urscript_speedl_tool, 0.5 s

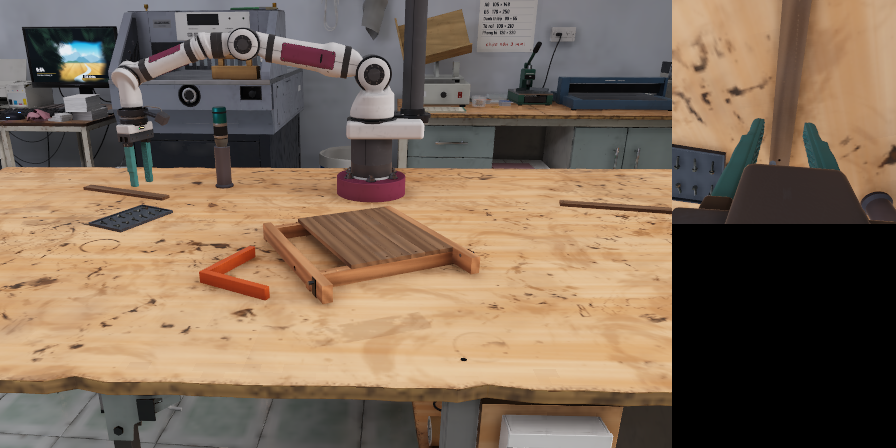R -479 341 1329, 1 100 0, 39 0 92, 40. Camera 384, 0 33 94, 100 1 0

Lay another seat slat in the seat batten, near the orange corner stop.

speedl(in_tool([0.003, 0.001, 0.007, 0.00, 0.00, 0.01]), a=5)
rq_move(127)
